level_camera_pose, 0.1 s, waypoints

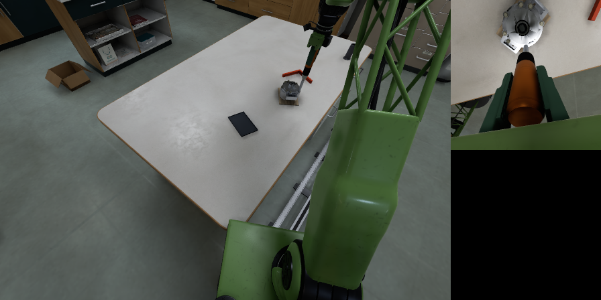R 400 495 851, 0 100 1, 68 -1 74, 32. Base. Head 10 55. Camera 725, 0 82 57, 100 0 0
R600624463500600501568499574032 B500500500 E500500

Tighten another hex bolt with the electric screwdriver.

R600625463500600501568500574000 E502501
